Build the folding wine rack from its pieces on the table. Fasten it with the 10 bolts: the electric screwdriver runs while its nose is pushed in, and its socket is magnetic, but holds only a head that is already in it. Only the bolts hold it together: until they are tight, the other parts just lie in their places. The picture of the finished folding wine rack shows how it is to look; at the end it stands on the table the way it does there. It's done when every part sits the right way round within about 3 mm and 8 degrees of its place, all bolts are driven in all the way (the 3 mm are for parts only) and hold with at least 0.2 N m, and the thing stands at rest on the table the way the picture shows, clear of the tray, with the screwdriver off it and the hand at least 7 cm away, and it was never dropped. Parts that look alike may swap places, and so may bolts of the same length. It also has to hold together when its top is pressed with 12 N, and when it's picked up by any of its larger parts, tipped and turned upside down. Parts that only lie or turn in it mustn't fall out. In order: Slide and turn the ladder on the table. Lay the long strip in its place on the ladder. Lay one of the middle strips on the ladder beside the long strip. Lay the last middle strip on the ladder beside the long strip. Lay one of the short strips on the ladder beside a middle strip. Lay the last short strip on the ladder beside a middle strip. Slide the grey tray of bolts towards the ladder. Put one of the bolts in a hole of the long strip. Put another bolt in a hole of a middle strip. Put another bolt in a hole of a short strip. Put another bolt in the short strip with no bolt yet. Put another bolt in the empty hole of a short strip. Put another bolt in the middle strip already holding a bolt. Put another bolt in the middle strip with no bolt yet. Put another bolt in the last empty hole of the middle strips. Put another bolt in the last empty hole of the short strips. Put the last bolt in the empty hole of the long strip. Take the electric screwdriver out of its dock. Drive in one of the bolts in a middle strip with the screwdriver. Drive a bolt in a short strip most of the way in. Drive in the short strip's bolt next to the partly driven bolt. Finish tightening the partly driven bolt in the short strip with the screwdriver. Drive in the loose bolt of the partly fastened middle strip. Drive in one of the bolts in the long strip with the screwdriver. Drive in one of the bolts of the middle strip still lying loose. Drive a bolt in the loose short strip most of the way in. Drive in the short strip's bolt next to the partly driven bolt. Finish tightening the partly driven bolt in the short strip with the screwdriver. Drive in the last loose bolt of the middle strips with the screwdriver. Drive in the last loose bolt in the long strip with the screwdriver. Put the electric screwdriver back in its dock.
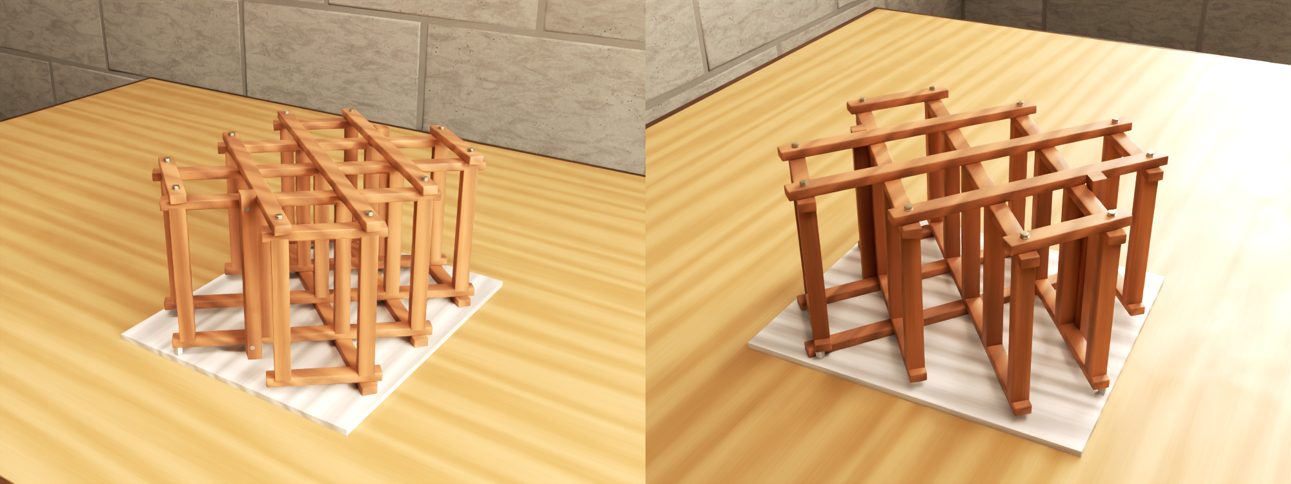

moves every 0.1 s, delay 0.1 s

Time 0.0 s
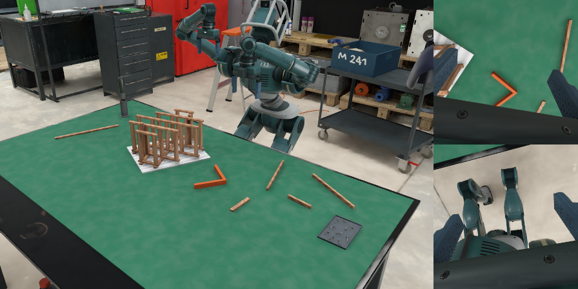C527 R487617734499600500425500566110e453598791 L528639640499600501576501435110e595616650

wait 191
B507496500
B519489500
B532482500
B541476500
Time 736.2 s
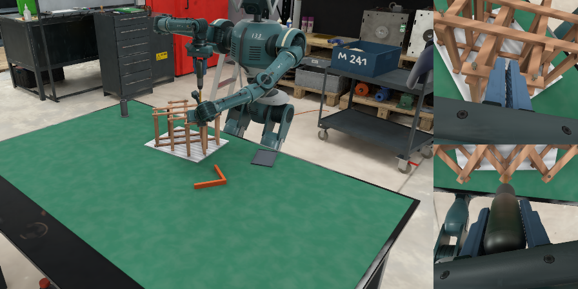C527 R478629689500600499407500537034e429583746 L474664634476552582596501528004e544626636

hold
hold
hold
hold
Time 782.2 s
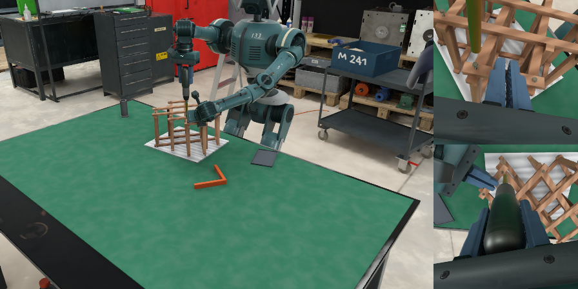C527 R464623631500600500407500537034e462583705 L474664634475552582596501528004e545626636

hold
hold
hold
hold
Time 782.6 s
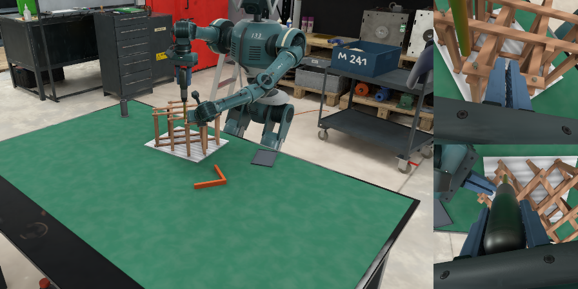C527 R464623630500600500407500537034e462583704 L474664634475552582596501528004e545626636

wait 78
R501500499
R502501499
R504501499
R504501499
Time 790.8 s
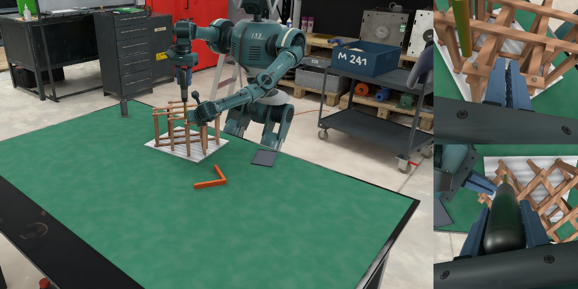C527 R464624630500600500407500537034e463583704 L474664634475552582596501528004e545626636

R505502499
R504503499
R503503499
R501503499
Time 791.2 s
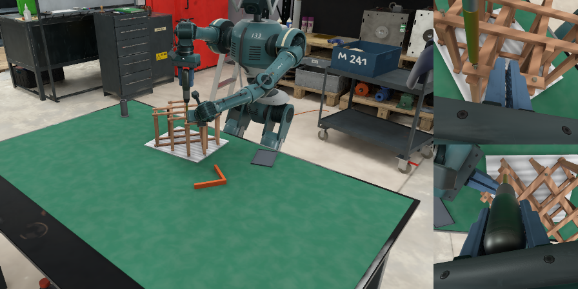C527 R466625630500600500407500537034e463584704 L474664634475552582596501528004e545626636

R500502499
R500502499e501497500
R500502499
R500502499
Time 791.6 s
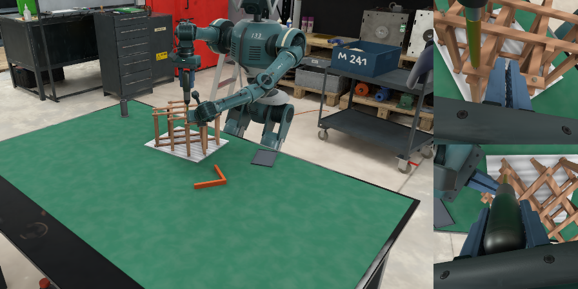C527 R467626630500600499407500537034e463583704 L474664634475552582596501528004e545626636

R500502499
R499503499
R499504499
R500504498
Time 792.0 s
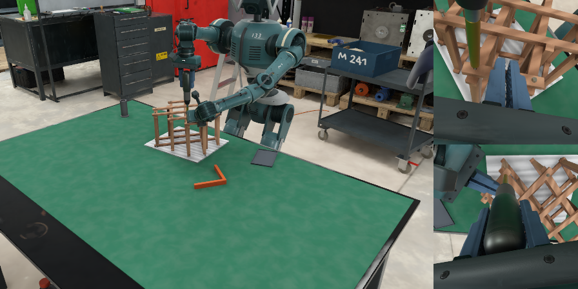C527 R467626630500600500407500537034e463583704 L474664634475552582596501528004e545626636

R500505498
hold
hold
R499505498
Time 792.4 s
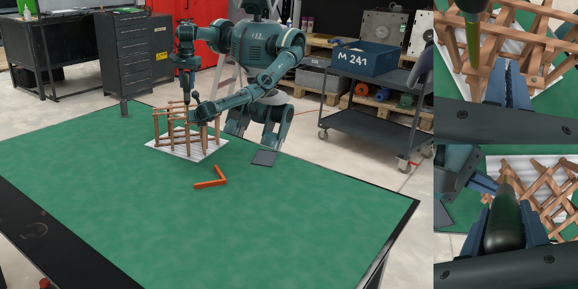C527 R467627630500600500407500537034e463584704 L474664634475552582596501528004e545626636

hold
R500504499
hold
hold
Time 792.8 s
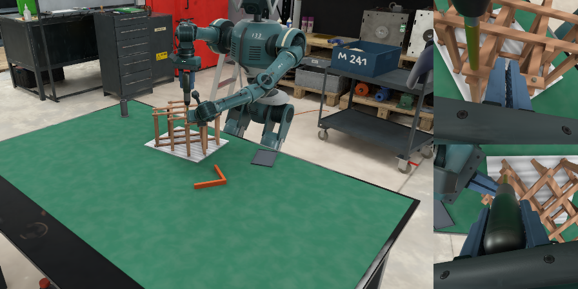C527 R467627629500600499407500537034e463584704 L474664634475552582596501528004e545626636

hold
hold
R499504499
hold
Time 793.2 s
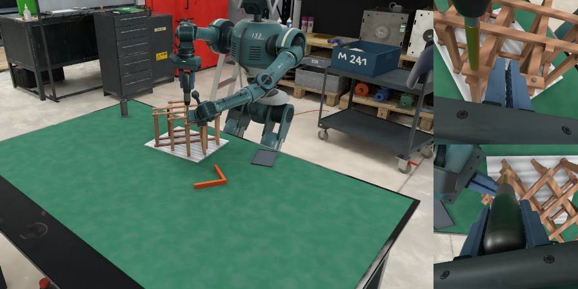C527 R467627629500600499407500537034e463584704 L474664634475552582596501528004e545626636

hold
hold
R500504500
hold
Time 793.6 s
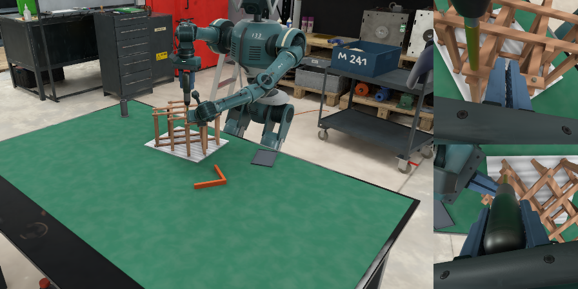C527 R467627629500600499407500537034e463584704 L474664634475552582596501528004e545626636

hold
hold
R499504499
hold
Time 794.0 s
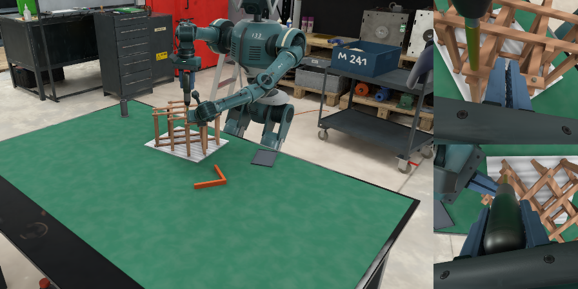C527 R467627629500600499407500537034e463584704 L474664634475552582596501528004e545626636

hold
hold
hold
R500504499
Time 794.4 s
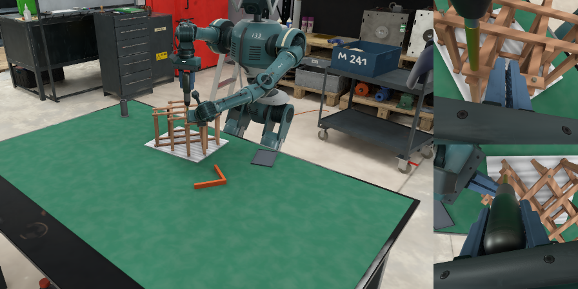C527 R467627629500600499407500537034e463584704 L474664634475552582596501528004e545626636

R500505499
hold
hold
hold
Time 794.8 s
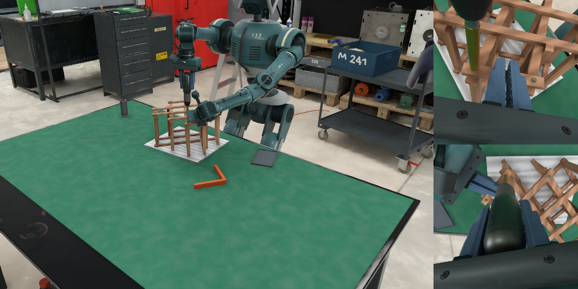C527 R467627629499600499407500537034e463584704 L474664634475552582596501528004e545626636

hold
R499505500
hold
hold
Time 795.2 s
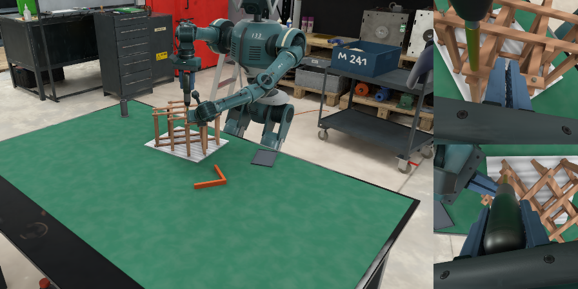C527 R467628630499600499407500536034e463584704 L474664634475552582596501528004e545626636

hold
hold
hold
hold
